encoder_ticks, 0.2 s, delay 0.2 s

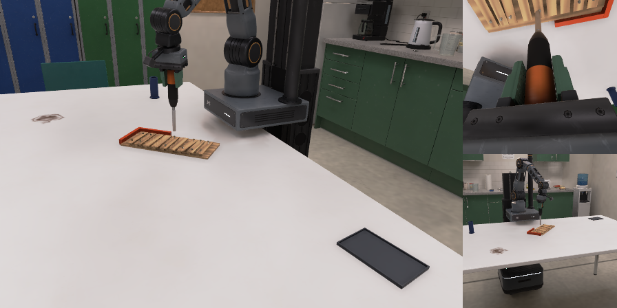R joints -23 10 119 -4 59 -22, 384 127 214, -10 -11 -99, 73 -68 0, 33. Torso joints 480. Base. Camera 726 1208 469, -42 -81 -41, -89 45 3
1784,2163,3405,2002,2716,1801,33,480,0,0,2048

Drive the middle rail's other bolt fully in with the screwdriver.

1795,2169,3403,2008,2714,1785,0,480,0,0,2048
